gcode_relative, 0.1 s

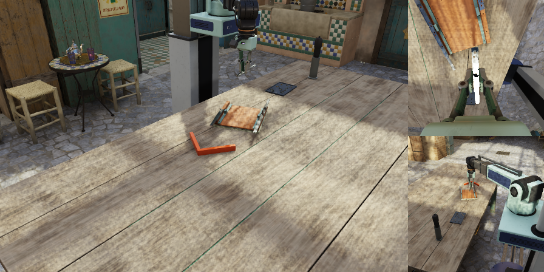R 504 -398 171, 0 0 -100, -99 -16 0, 12. Base. Camera 1290 -1474 610, -60 63 -50, 73 68 0

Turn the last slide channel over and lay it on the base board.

G91 G1 X-4.9 Y-15.8 Z-14.3 A0.0 B0.1 C2.7 S0.3
